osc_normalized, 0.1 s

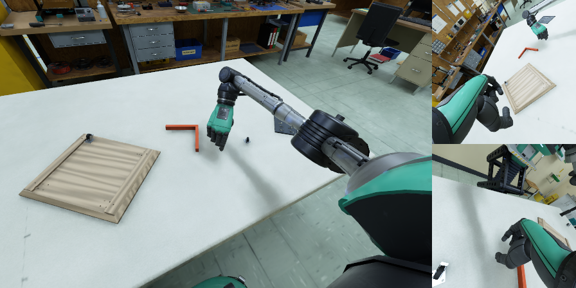R 505 -288 51, -1 0 -100, -74 67 1, 17, tips 15 24 125, 15 69 125, 6 44 74, -10 40 66, -21 39 60. L 471 269 333, 0 0 -100, -71 71 0, 17, tips 17 -24 106, 17 -70 108, 7 -44 74, -10 -40 66, -22 -40 59. Base. Head -27 40. Camera 135 -39 523, 59 -35 -73, -45 -89 6

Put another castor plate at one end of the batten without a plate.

[-0.009, -0.002, -0.003, 0.002, -0.007, 0.055, 0.65, 0.000, 0.000, 0.000, 0.000, 0.000, 0.000, 0.000, 0.000, 0.000, 0.000, 0.000, 0.000, 0.000, 0.000, 0.000, 0.000, 0.000, 0.000, 0.000, 0.000, 0.000, 0.65, 0.000, 0.000, 0.000, 0.000, 0.000, 0.000, 0.000, 0.000, 0.000, 0.000, 0.000, 0.000, 0.000, 0.000, 0.000, 0.000, 0.000, 0.000, 0.000, 0.000]
